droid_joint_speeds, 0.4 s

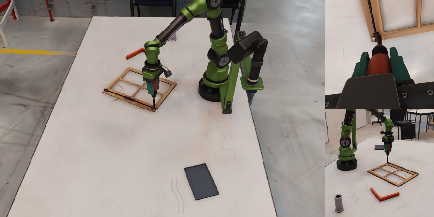R joints -26 10 -1 119 -16 60 35, 307 142 127, 0 0 -100, -45 -89 0, 37. Camera 219 1229 1043, 3 -72 -69, -100 -4 -1

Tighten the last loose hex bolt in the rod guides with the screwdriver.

[0.02, -0.01, 0.00, -0.05, 0.00, 0.10, -0.08, 1.00]
